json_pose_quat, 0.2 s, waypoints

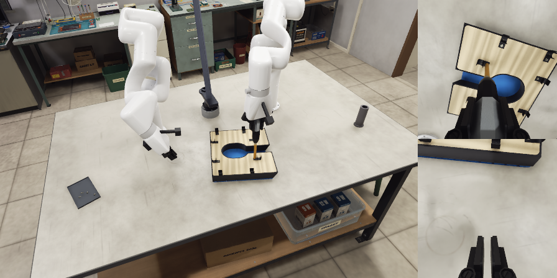R 365 -297 106, 8 45 -89, 98 -19 0, 8. L 465 48 232, -1 0 -100, 0 -100 0, 29. Camera 1276 -384 923, -74 21 -64, 32 95 -6
{"right": {"position": [0.365, -0.297, 0.106], "rotation": [0.152, -0.749, -0.620, -0.180], "gripper": 0.008}, "left": {"position": [0.465, 0.048, 0.232], "rotation": [0.001, -1.000, -0.001, 0.006], "gripper": 0.029}}

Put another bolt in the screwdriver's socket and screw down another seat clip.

{"right": {"gripper": 0.009}, "left": {"position": [0.463, 0.048, 0.233], "gripper": 0.001}}
